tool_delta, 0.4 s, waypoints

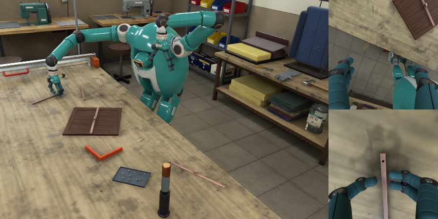R -690 883 1828, 1 100 0, 82 -1 -58, 22, tips 0 -20 130, 12 19 131, -12 19 130. L 6 550 1569, 0 100 0, -80 0 61, 126, tips 0 75 145, 12 -74 147, -12 -74 147. Base. Camera 890, 2 47 88, 100 -5 0

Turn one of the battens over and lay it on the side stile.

R499500511500500500501t500500500i500501500m500500500 L500500500 B500500500
